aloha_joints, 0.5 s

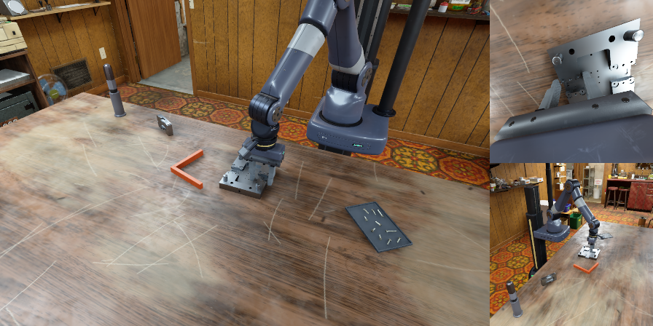R joints 19 47 86 0 47 -22, 506 -155 784, 0 0 -100, 4 -100 0, 46. Torso joints 430. Base. Camera 1113 52 1318, -74 -32 -60, -41 91 2
[0.337, 0.814, 1.499, 0.003, 0.827, -0.379, 0.41, 0.430, 0.000, 0.000, 0.000]

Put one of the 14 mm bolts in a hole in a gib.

[0.337, 0.794, 1.502, 0.007, 0.842, -0.381, 0.43, 0.430, 0.000, 0.000, 0.000]
